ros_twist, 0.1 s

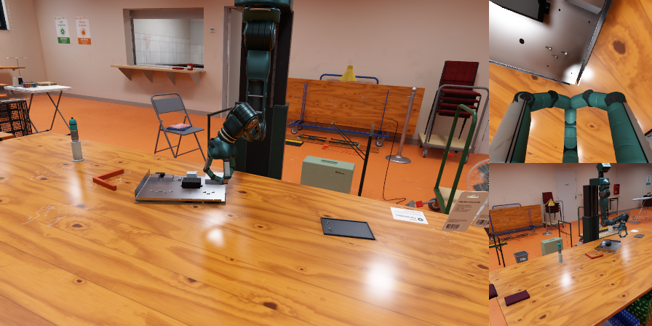R 347 -60 83, 2 1 -100, -3 100 1, 0, tips 0 -8 135, 7 4 136, -8 5 136. Base. Camera 1263 180 494, -93 -17 -34, -19 98 5

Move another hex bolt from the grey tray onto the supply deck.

twist: {linear: {x: -0.013, y: -0.236, z: -0.010}, angular: {x: 0.01, y: 0.00, z: -0.83}}
gripper: {position: 0.000}
thumb: {thumb_x: 0.000, thumb_y: 0.000, thumb_z: 0.000}
index: {index_x: 0.000, index_y: 0.000, index_z: 0.000}
middle: {middle_x: 0.000, middle_y: 0.000, middle_z: 0.000}
cmd_vel: {linear: {x: 0.000, y: 0.000}, angular: {z: 0.00}}
